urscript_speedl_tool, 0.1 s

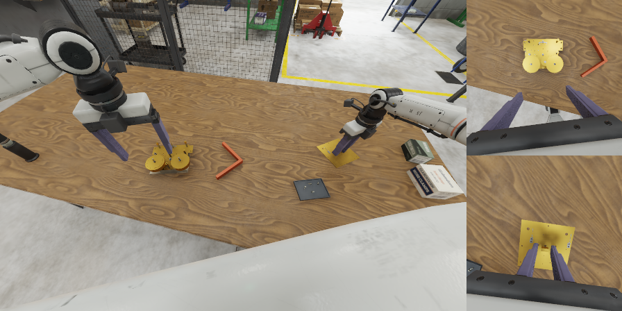R 465 551 427, 0 100 0, 92 0 39, 32. L -244 358 273, 0 100 0, 98 0 21, 110. Base. Head -12 54. Camera 567, 0 81 59, 100 0 0

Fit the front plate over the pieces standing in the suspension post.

speedl(in_tool([-0.004, 0.002, 0.011, 0.00, 0.00, 0.00]), a=5) # right
rq_move(191) # right
speedl(in_tool([0.000, 0.000, 0.000, 0.00, 0.00, 0.00]), a=5) # left
rq_move(35) # left
set_base([0.000, 0.000, 0.00])
set_head([0.00, 0.00])
